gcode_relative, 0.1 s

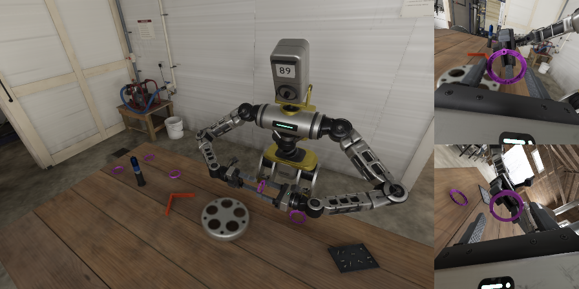R 359 -34 180, 0 100 0, 34 0 94, 85. L 361 10 179, 0 -100 0, -100 0 0, 73. Base. Camera 1012 260 854, -68 -50 -54, -55 83 -7

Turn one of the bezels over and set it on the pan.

T1 G91 G1 X0.4 Y6.0 Z-0.5 A-0.1 B0.0 C0.2 S81.9
T2 G91 G1 X0.0 Y0.0 Z0.0 A0.0 B0.0 C0.0 S68.5
